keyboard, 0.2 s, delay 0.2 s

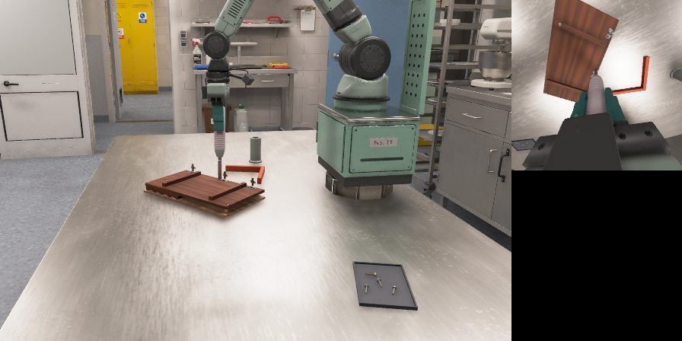R -102 252 1277, 2 100 1, 9 -1 100, 32. Camera 443, 0 29 96, 100 0 0

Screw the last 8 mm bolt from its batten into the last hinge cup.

> r3 w1 x31
